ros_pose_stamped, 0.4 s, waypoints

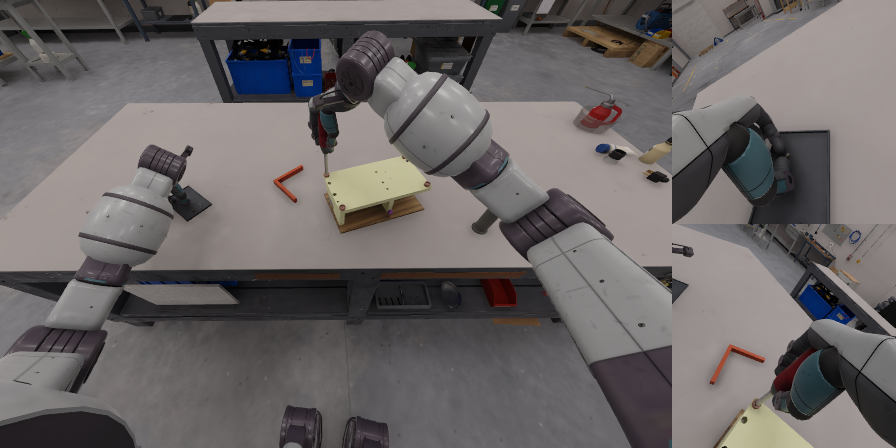R 768 119 221, 4 3 -100, 77 63 5, 23, tips 20 35 153, 34 78 155, 9 79 154. L 655 635 2, 11 1 -99, 1 -100 -1, 0, tips 24 -44 133, 27 -73 135, 8 -54 93. Base. Head 8 54. Camera 216 10 599, 58 8 -81, 14 -99 0
right_pose: {position: {x: 0.7684, y: 0.1189, z: 0.2208}, orientation: {x: 0.428, y: 0.904, z: 0.020, w: 0.012}}
right_gripper: {position: 0.0233}
right_thumb: {thumb_x: 0.0200, thumb_y: 0.0347, thumb_z: 0.1532}
right_index: {index_x: 0.0336, index_y: 0.0781, index_z: 0.1548}
right_middle: {middle_x: 0.0093, middle_y: 0.0786, middle_z: 0.1539}
left_pose: {position: {x: 0.6552, y: 0.6345, z: 0.0018}, orientation: {x: -0.998, y: -0.005, z: -0.055, w: 0.006}}
left_gripper: {position: 0.0000}
left_thumb: {thumb_x: 0.0242, thumb_y: -0.0438, thumb_z: 0.1332}
left_index: {index_x: 0.0270, index_y: -0.0733, index_z: 0.1351}
left_middle: {middle_x: 0.0084, middle_y: -0.0541, middle_z: 0.0927}
base: {forward: 0.0000, left: 0.0000, turn_left: 0.000}
head: {pan: 0.140, tilt: 0.942}

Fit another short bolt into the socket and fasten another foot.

right_pose: {position: {x: 0.7686, y: 0.1184, z: 0.2183}, orientation: {x: 0.428, y: 0.903, z: 0.020, w: 0.012}}
right_gripper: {position: 0.0081}
right_thumb: {thumb_x: 0.0238, thumb_y: 0.0616, thumb_z: 0.1449}
right_index: {index_x: 0.0312, index_y: 0.0633, index_z: 0.1499}
right_middle: {middle_x: 0.0091, middle_y: 0.0693, middle_z: 0.1500}
left_pose: {position: {x: 0.6549, y: 0.6342, z: 0.0017}, orientation: {x: -0.998, y: -0.005, z: -0.055, w: 0.006}}
left_gripper: {position: 0.0001}
left_thumb: {thumb_x: 0.0240, thumb_y: -0.0435, thumb_z: 0.1334}
left_index: {index_x: 0.0268, index_y: -0.0731, index_z: 0.1354}
left_middle: {middle_x: 0.0083, middle_y: -0.0546, middle_z: 0.0928}
base: {forward: 0.0001, left: 0.0000, turn_left: 0.000}
head: {pan: 0.138, tilt: 0.942}
